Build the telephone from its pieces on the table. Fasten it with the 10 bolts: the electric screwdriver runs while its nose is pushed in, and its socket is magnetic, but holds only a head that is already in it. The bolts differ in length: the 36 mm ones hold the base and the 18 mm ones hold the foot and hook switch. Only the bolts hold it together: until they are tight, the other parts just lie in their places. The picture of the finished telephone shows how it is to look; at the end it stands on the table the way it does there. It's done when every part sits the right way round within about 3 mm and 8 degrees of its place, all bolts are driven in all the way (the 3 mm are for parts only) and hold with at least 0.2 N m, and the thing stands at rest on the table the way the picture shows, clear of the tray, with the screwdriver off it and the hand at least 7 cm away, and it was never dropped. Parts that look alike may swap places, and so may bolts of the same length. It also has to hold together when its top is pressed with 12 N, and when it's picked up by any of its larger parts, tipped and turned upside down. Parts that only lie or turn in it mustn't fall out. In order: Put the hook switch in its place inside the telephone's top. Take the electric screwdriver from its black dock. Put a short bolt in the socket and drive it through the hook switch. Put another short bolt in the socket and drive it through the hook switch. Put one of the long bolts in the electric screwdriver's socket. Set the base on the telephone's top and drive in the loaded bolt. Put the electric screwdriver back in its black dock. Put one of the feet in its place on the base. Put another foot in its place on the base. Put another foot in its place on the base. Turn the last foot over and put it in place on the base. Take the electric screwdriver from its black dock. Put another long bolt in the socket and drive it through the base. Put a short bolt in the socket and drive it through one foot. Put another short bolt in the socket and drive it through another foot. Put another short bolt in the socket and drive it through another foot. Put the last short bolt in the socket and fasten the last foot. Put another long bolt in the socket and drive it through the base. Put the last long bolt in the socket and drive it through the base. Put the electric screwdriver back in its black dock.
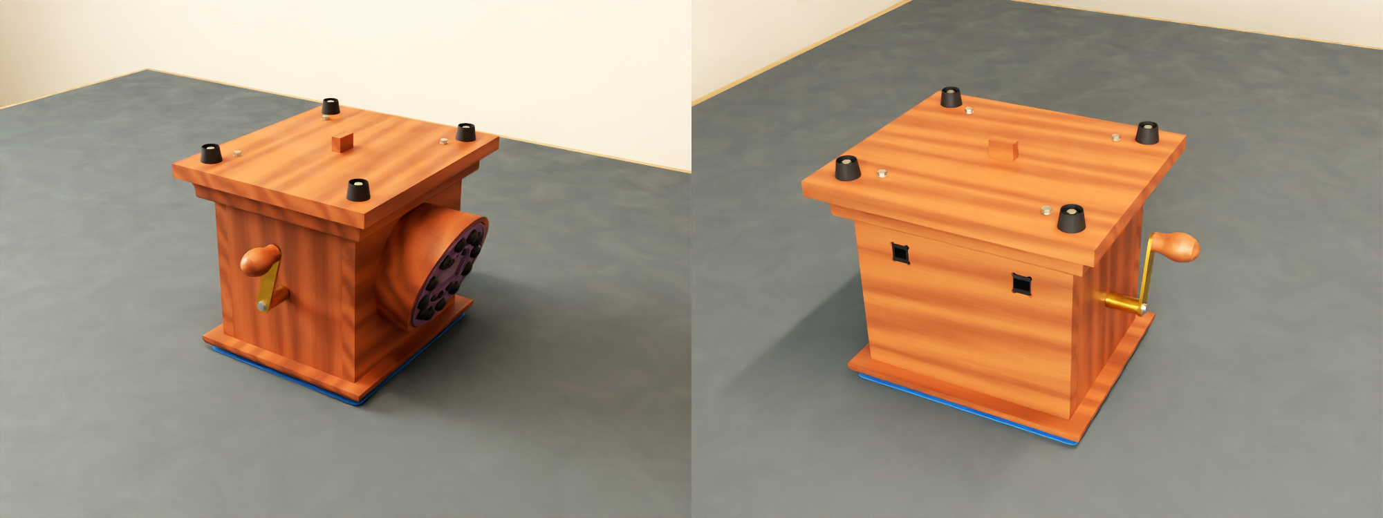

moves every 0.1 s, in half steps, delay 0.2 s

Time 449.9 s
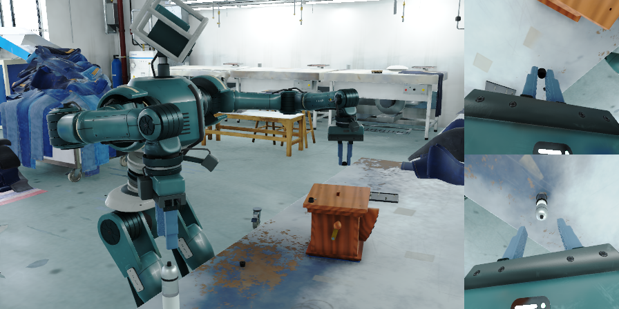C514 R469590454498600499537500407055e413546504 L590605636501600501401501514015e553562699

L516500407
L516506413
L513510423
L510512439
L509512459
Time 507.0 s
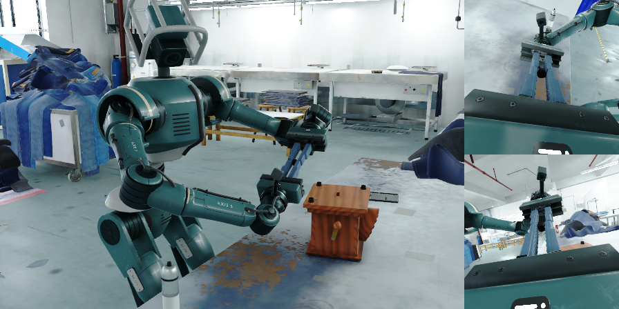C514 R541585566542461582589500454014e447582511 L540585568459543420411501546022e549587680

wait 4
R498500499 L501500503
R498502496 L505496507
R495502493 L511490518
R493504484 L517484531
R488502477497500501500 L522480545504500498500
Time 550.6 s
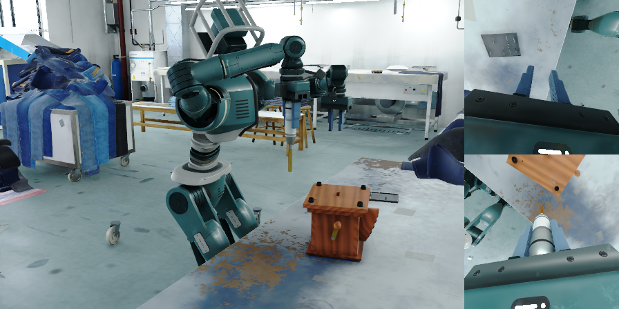C514 R540563584498600499543500410031e468528574 L597592714501600500418501557026e589557785

L547556498500490500500
L558570496500486500497
L568578495500484500500
L571578494498484499497
L569578493498486499500
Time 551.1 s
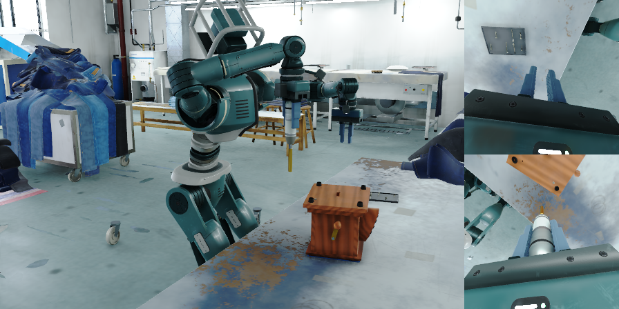C514 R540563584498600499543500410031e468528574 L609605713500600500413500549020e589562784

L564576494499486497497
L563578496501486498500
L561578495500486500497
L548576493498490499500
L533572493499492497500
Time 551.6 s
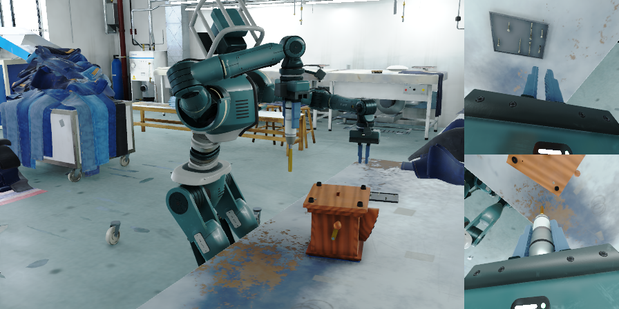C514 R540563584498600499543500410031e468528574 L626626712500600501407500537011e591569777

L518560495499494497500
L511548495
L505536496
L501522496
L499510497500500500500
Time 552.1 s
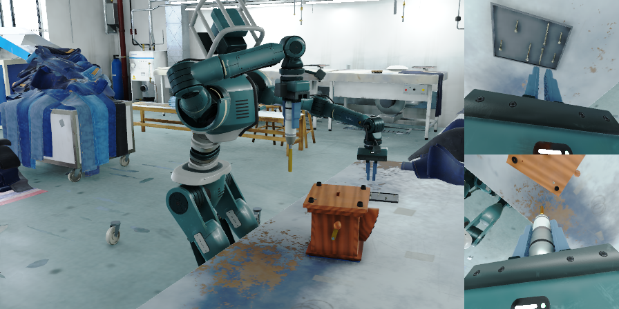C514 R540563584498600499543500410031e468528574 L633642710501600500405501531011e591576771

hold
hold
hold
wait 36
L498506499
L499516494
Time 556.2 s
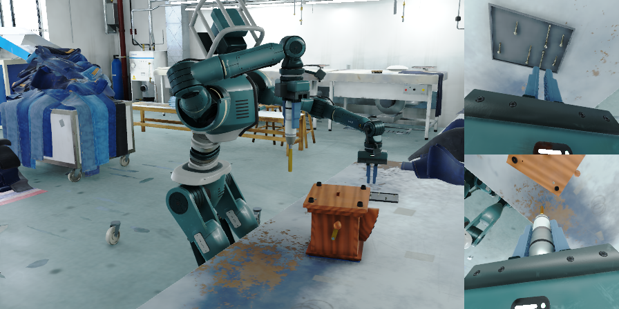C514 R540563584498600499543500410031e468528574 L633644710501600500405501531011e591577770

L499530490
L500538486
L499540487
L498532492
L499524497
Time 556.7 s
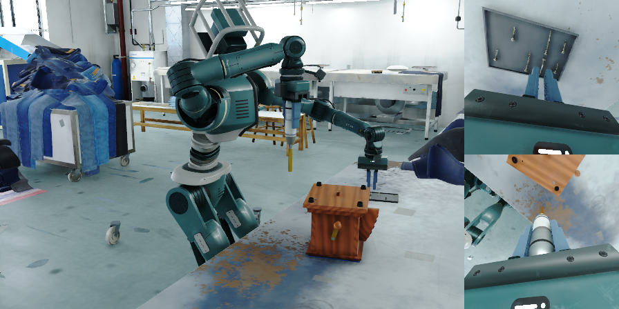C514 R540563584498600499543500410031e468528574 L633651708501600500405501531011e591580767

L501516498
L500512500
L498506499
hold
hold
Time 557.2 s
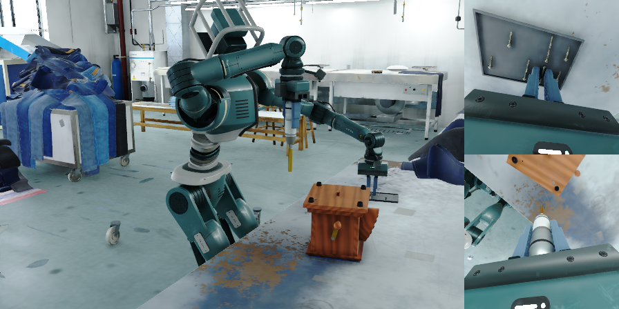C514 R540563584498600499543500410031e468528574 L633655707501600500405501531011e591582765

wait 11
L498504499500500500497
hold
hold
L500504500500500500497
hold
hold
hold
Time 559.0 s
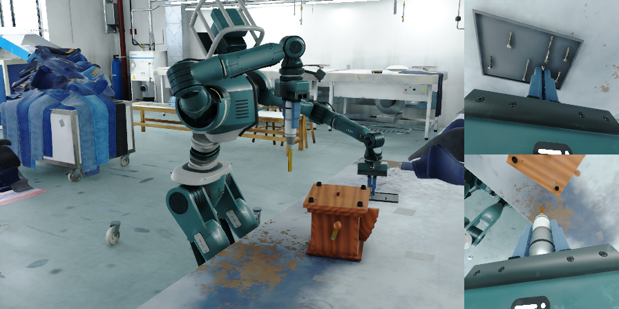C514 R540563584498600499543500410031e468528574 L633655707501600500405501531002e591582765

hold
L500504500500500500508
hold
hold
hold
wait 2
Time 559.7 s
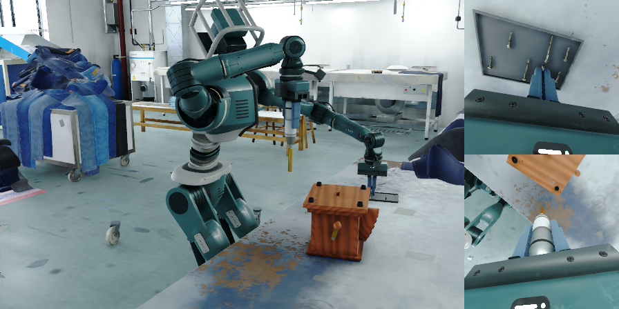C514 R540563584498600499543500410031e468528574 L633655707501600500405501531002e591582765

hold
R503498502 L500500500
R508498506 L499496502
R519498518 L499484502
R531496533 L500472500
R545496547 L498460496497500501500
R558496558 L495450489493500503500
R569496565 L486444474487500506500
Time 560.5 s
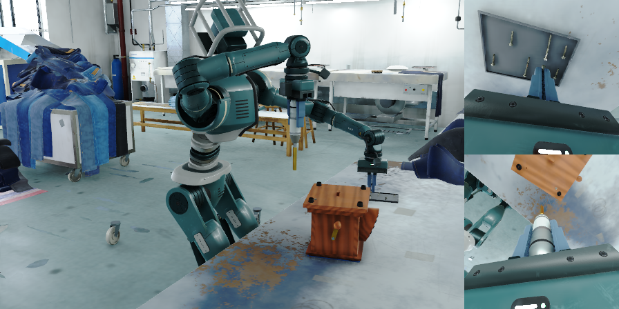C514 R545563589497600499543500410031e472526575 L633651707501600500405501531002e591581766

R575496572e577462532 L477446456477500509500
R579494577 L467450435465500513500
R576492577 L459454417456500516500
R572492577 L454460407451500516500
R569496573 L453460401450502517500
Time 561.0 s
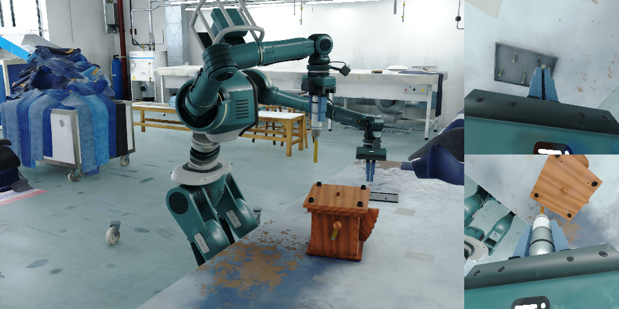C514 R563562607497600499543501410031e491517582 L627638696494598480405501531002e591578769

R568498572e573484553 L453458401447502518500
R567502569 L451452400445500518500
R558508560 L450450402445500518500
R547512548 L451452400445500518500
R531516533 L452454403445500518500
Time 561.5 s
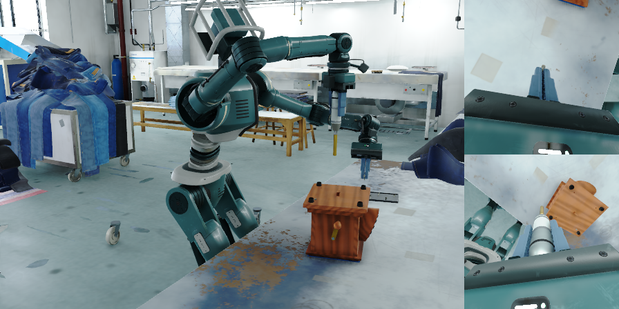C514 R581562626497600499543501410031e512513595 L614626670480576438405500531002e589585768

R520516521 L451452405445500518500
R511514512 L452450410446502519500
R506510506 L456452415450502517500
R503506502 L463458425454500515500
L468462436461500512500
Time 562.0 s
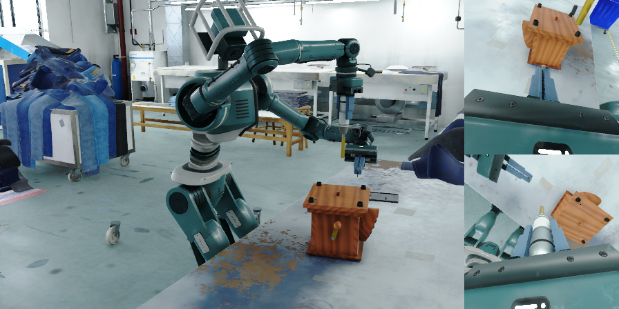C514 R588566633498600499543500410031e520515602 L602614645469534411405500533002e583598759

L476472453472500510500
L482480469481500507500
L491490484
hold
L500498500500500500500
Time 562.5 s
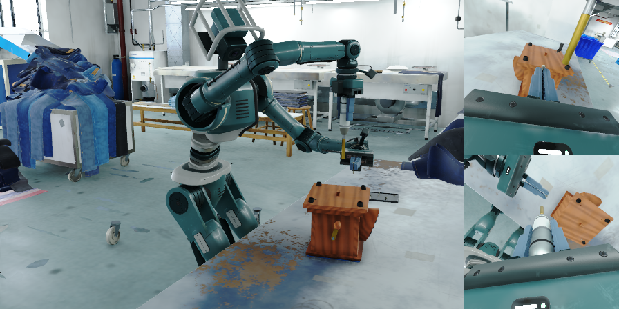C514 R588567633498600499543500410031e521516602 L595606631467505406405500533002e576608747

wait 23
R503498499
R515498496
R529500493
R537504491
R536508490
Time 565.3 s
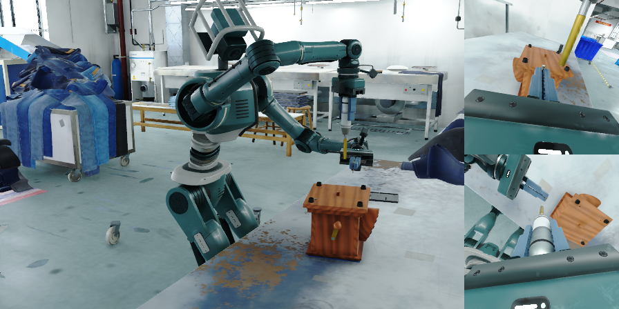C514 R590567632498600499543501410031e522516603 L595606631468505406405500533002e575609746

R522510493 L500500500
R507514497
R500514500
R499516497
R499516497
